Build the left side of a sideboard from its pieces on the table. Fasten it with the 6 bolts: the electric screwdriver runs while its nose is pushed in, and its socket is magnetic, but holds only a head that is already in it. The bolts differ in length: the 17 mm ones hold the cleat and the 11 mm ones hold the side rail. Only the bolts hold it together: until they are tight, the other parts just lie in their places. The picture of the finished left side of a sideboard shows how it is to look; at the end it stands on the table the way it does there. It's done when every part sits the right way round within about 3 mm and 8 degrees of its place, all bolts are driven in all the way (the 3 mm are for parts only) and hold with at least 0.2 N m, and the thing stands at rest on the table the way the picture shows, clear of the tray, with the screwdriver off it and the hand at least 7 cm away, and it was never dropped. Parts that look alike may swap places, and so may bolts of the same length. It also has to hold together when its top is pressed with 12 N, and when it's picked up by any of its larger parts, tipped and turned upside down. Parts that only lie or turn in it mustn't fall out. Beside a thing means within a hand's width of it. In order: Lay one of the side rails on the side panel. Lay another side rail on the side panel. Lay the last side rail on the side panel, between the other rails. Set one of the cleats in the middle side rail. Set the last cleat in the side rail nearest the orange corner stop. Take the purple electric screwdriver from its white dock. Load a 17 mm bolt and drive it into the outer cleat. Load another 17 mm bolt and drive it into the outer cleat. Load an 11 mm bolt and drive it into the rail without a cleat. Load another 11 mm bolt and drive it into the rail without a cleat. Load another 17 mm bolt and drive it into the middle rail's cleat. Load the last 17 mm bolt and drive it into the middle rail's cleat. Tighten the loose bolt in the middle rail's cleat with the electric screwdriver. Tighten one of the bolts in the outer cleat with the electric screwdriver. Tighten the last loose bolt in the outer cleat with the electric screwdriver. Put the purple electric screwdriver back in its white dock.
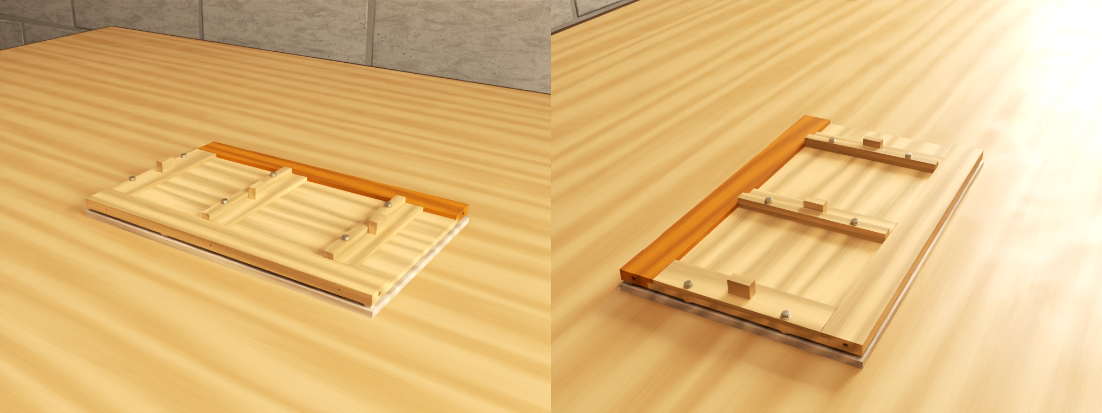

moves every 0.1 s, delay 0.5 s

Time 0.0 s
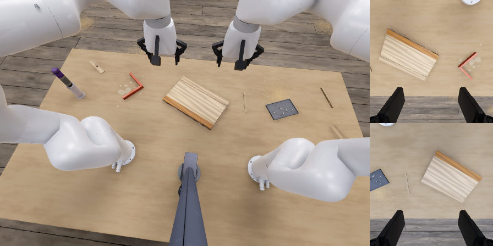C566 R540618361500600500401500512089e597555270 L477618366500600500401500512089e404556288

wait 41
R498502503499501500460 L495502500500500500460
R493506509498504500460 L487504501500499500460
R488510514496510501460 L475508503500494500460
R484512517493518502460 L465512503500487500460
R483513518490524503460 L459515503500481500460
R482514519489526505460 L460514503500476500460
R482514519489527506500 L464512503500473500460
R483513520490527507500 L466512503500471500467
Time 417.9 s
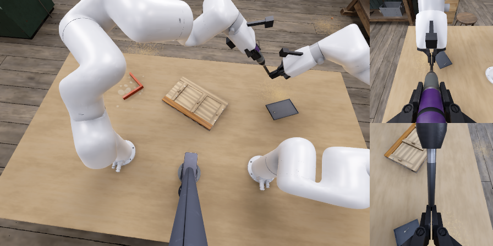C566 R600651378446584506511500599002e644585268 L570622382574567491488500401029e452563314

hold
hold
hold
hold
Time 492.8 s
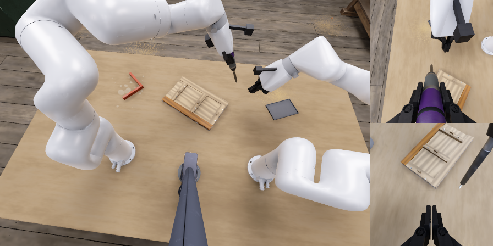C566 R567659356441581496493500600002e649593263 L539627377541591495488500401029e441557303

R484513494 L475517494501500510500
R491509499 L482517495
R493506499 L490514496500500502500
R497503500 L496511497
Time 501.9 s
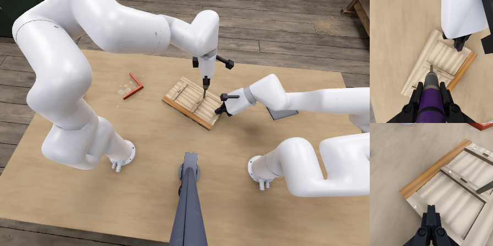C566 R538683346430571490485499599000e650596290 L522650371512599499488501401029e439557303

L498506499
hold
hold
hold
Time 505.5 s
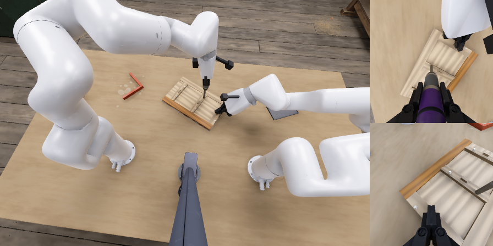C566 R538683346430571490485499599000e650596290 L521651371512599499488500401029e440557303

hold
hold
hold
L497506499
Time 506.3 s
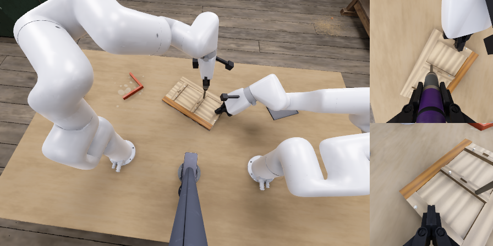C566 R538683346430571490485499599000e650596290 L522652371512599499489501401029e440557303

hold
hold
hold
L498503499
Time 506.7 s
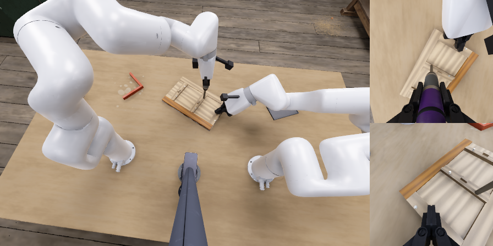C566 R538683346430571490485499599000e650596290 L521652371512599499490500401029e440557303

L498501500
L499500500
L499500500
hold
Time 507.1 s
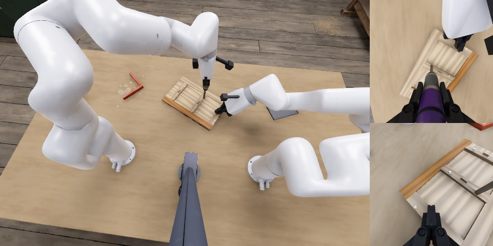C566 R538683346430571490485499599000e650596290 L522652371512599499489501401029e440557303

hold
hold
hold
hold
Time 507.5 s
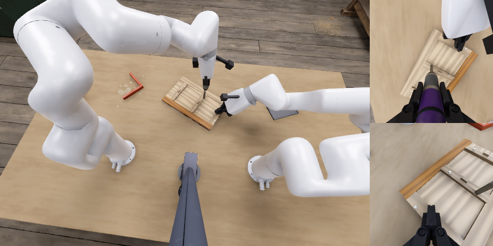C566 R538683346430571490485499599000e650596290 L522651371511599499488500401029e440557303

hold
L499502500
L499504500
L498506499e506501496
L498506499
hold
L498505499
hold
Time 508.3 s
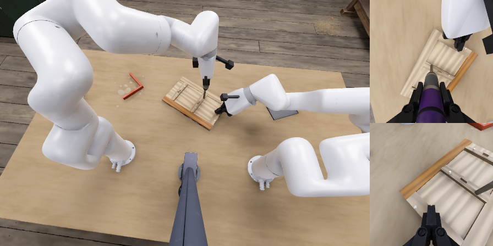C566 R538683346430571490485499599000e650596290 L522651371512599499488500401029e440557303

hold
hold
hold
L499504499
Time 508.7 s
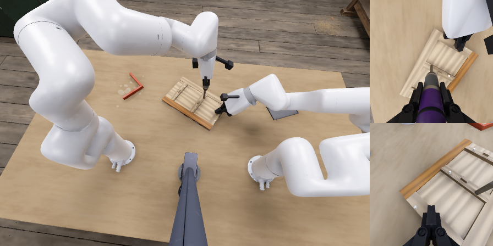C566 R538683346430571490485499599000e650596290 L521652371512599499489500401029e441557302

L499502499
L500500500
L500500500
L500500500
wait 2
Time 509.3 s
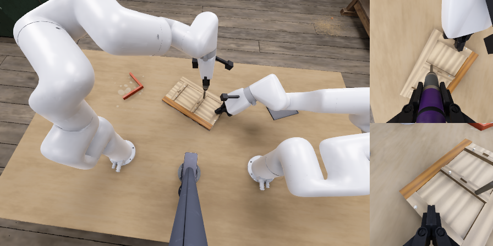C566 R538683346430571490485499599000e650596290 L522652371512599499488500401029e441557302

hold
hold
hold
hold
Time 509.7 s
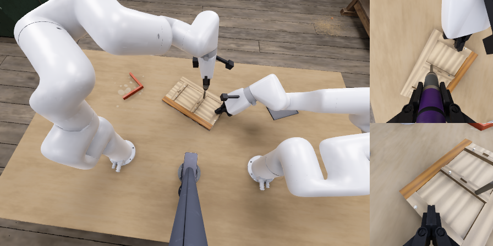C566 R538683346430571490485499599000e650596290 L522651371511599499488500401029e441557302

hold
L500500500
L501499501
L501498501
L501496501
L501494500
L500491500
L499484500
L496480498
L491479491
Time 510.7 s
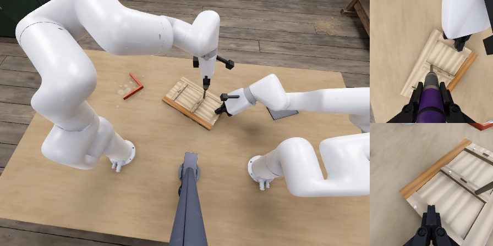C566 R538683346430571490485499599000e650596290 L522651371511599499488500401029e441557302

L484481481
L479488473
L480493471
L483498474
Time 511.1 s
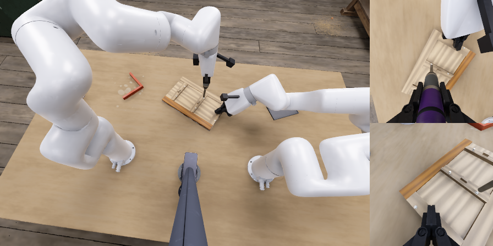C566 R538683346430571490485499599000e650596290 L521646371511599499488500401029e438556303

L487499481
L491501488
L494502493
L498501496
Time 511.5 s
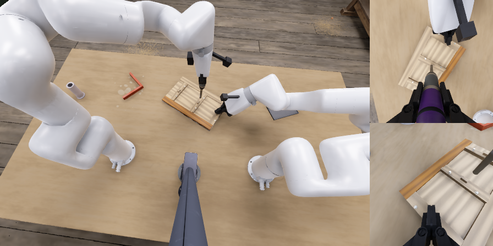C566 R538683346430571490485499599000e650596290 L514641361511599499488500401029e418555308

hold
hold
hold
hold
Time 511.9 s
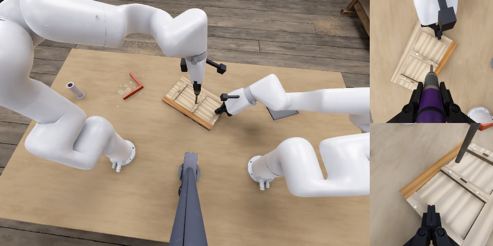C566 R538683346430571490485499599000e650596290 L509641355511599499488500401029e410556309

hold
hold
hold
hold
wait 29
